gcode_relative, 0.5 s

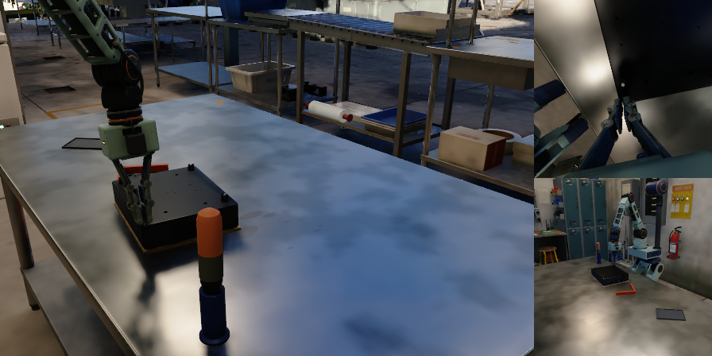R 413 91 87, 1 -14 -99, 100 -8 2, 4. Base. Camera 83 -780 532, 54 75 -38, 81 -59 -1

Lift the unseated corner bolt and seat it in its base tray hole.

G91 G1 X1.2 Y-0.2 Z1.0 A0.1 B-0.3 C-20.2 S0.0
